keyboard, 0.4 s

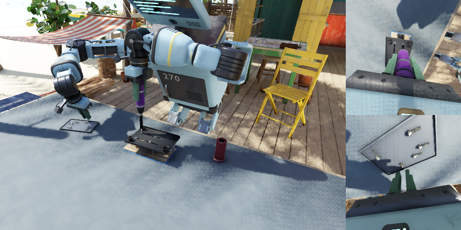R -393 531 954, 15 91 37, -92 0 39, 13. L -113 347 797, -1 100 1, 48 0 88, 33. Base. Camera 566, 2 47 88, 100 -4 0

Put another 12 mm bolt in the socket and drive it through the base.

R> d1 f7 s1 e1 x4 L> a1 f3 w2 x33
